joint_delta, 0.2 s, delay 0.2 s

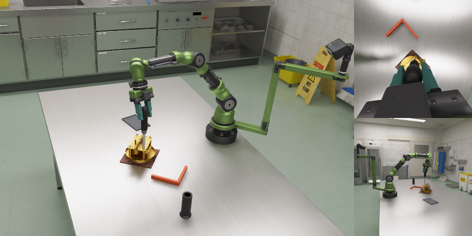R joints 52 35 23 58 -33 111 -131, 417 -266 267, 12 25 -96, 89 -46 -1, 38. Camera 1715 333 1079, -82 -28 -50, -36 93 7

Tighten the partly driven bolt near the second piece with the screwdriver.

R502503500506505490503462
